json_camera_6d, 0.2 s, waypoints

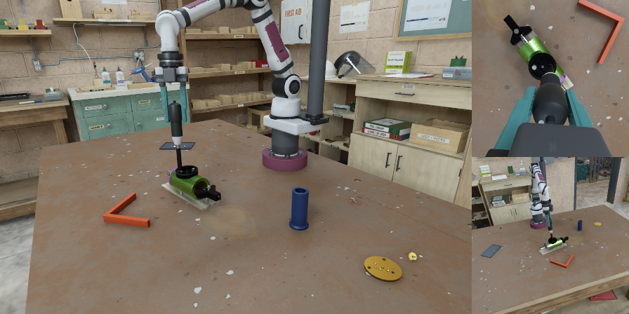R -171 -111 806, 3 96 27, -100 3 -2, 37. Camera 408, -3 -94 -35
{"arm": {"position": [-0.171, -0.111, 0.806], "rotation": [0.024, 0.269, -0.963, -0.999, 0.033, -0.016], "gripper": 0.037}}

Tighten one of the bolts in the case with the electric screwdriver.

{"arm": {"position": [-0.171, -0.110, 0.807], "rotation": [0.024, 0.271, -0.962, -0.999, 0.034, -0.016], "gripper": 0.027}}
